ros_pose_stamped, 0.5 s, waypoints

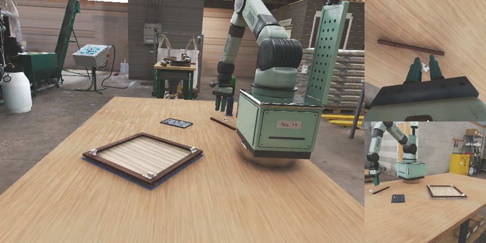R 107 -448 74, 5 6 -100, 75 -66 0, 24. Camera 373 879 396, -4 -96 -29, -100 3 5
pose: {position: {x: 0.1067, y: -0.4478, z: 0.0739}, orientation: {x: -0.911, y: -0.412, z: -0.034, w: 0.017}}
gripper: {position: 0.0235}

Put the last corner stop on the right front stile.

pose: {position: {x: 0.0520, y: -0.4989, z: 0.0541}, orientation: {x: -0.913, y: -0.407, z: 0.000, w: 0.001}}
